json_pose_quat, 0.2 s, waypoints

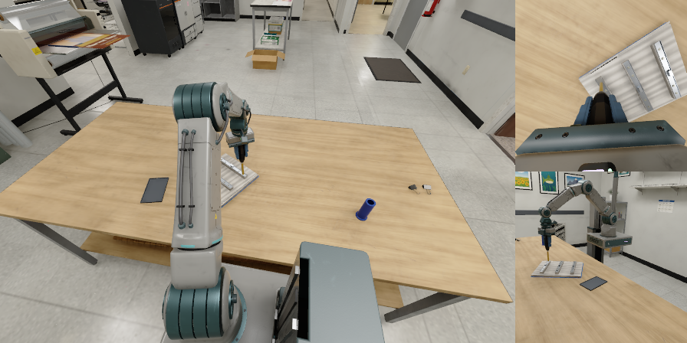R 128 -595 160, -1 2 -100, 85 52 0, 29. Base. Head -80 47. Camera -63 72 784, 12 -67 -73, -98 -17 0
{"arm": {"position": [0.128, -0.595, 0.160], "rotation": [0.010, -0.489, -0.872, -0.004], "gripper": 0.029}, "base": [0.000, 0.000, 0.000], "head": [-1.395, 0.816]}

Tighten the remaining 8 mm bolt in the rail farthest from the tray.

{"arm": {"position": [0.128, -0.595, 0.156], "rotation": [0.011, -0.493, -0.870, -0.005], "gripper": 0.019}}
